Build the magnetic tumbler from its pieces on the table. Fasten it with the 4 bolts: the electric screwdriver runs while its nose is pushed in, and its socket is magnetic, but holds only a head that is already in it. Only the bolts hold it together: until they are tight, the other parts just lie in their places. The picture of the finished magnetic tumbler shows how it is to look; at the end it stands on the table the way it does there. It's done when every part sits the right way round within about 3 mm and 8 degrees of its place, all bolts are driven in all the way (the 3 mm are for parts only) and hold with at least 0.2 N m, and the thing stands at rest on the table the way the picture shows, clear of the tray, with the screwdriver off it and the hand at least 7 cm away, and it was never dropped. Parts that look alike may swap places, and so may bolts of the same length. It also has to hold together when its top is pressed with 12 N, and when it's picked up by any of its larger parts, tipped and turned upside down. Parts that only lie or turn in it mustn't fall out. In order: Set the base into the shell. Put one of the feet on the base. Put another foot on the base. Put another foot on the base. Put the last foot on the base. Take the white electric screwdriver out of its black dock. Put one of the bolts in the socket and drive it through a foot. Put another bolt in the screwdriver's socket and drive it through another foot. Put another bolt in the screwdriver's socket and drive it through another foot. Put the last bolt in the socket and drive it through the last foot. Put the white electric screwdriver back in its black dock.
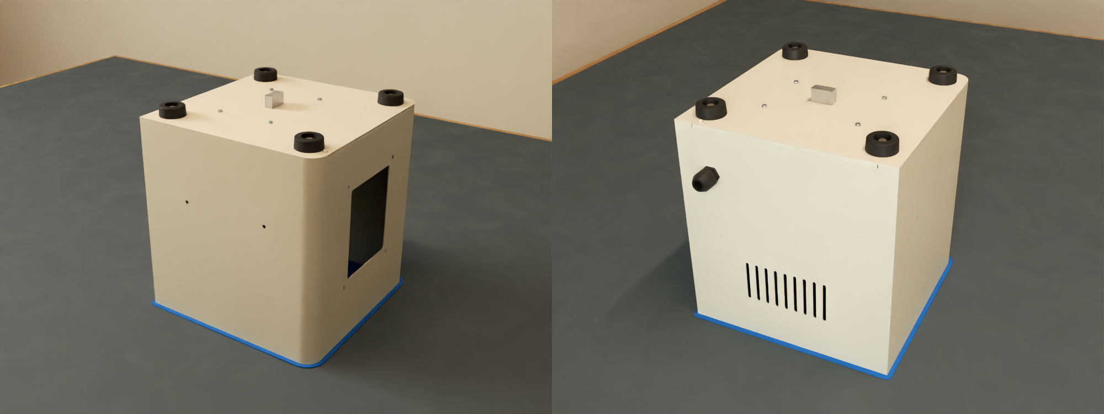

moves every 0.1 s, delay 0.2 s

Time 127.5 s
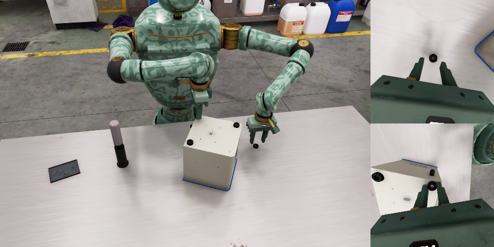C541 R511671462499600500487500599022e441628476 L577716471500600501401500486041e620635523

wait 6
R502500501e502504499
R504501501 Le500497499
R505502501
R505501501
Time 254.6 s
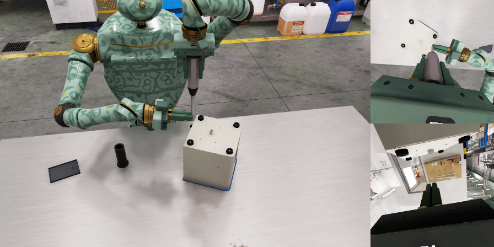C541 R505653439599510497503499600002e386671464 L505614440500600500400500502034e545583494

hold
hold
hold
hold
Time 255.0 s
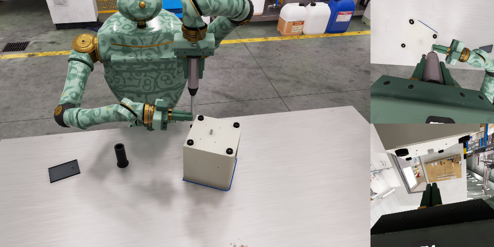C541 R505653439599510497503499600003e386671464 L505614440500600500400500502034e545583494

hold
R500498502500500499514
hold
hold
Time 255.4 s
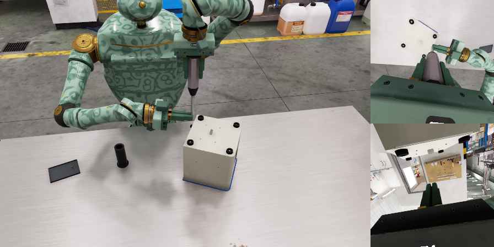C541 R505653439599510497503499600005e386671464 L505614440500600500400500502034e545583494

hold
R496501501 L500497504
R483501501 L503495511
R471502501503500501500 L506495521
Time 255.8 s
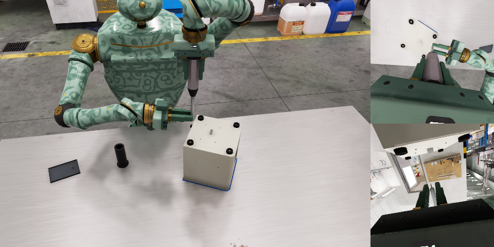C541 R505652439600509497503499600017e386671465 L505615440500600501400500502034e545583494

R465505501511501504500 L509503532
R465508502519502507500 L511512538
R468510501523503509500 L512519540
R472511501525504510500 L511522538
